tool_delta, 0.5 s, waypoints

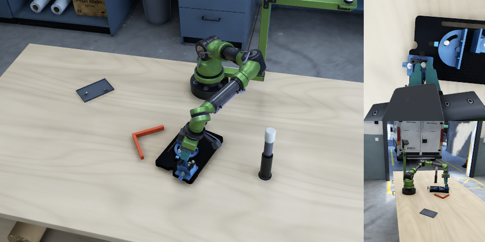R -48 1195 1048, -26 96 8, 28 0 96, 11. Camera 1287, -4 70 71, 100 5 0

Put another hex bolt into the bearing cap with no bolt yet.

R499500503499501500489
